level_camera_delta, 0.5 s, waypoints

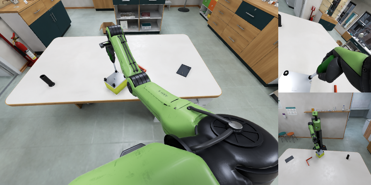R -185 443 598, 2 100 0, -55 1 83, 28, tips 18 23 124, 24 67 125, 5 64 124, -10 43 56. Base. Head -22 56. Camera 1435, 0 83 56, 100 0 0

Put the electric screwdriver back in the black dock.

R499488501500500500485t502533488i497482494m500489495r500500500 B500500500 E500499
